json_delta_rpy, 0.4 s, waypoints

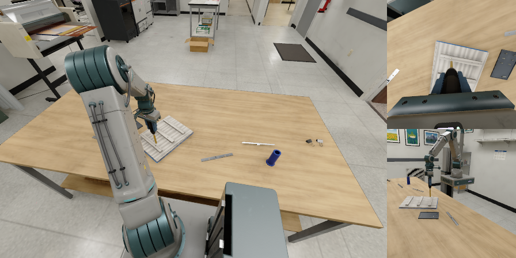R 258 -461 179, 0 1 -100, 96 -26 0, 30. Base. Head -80 47. Camera -63 71 787, 12 -67 -73, -98 -17 0

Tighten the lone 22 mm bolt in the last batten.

{"arm": {"position": {"x": -0.2, "y": 0.7, "z": -2.1}, "rotation": {"roll": 0.1, "pitch": 0.0, "yaw": 0.0}, "grip": 0.18}, "base": {"forward": 0.1, "left": 0.0, "turn_left": 0.0}}
